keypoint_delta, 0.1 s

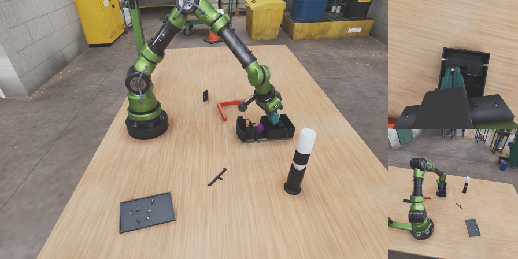R 273 526 746, 39 91 16, 37 1 -93, 6. Camera 579, -3 60 80, 100 5 0

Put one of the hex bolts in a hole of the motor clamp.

R499502500503500493498500505
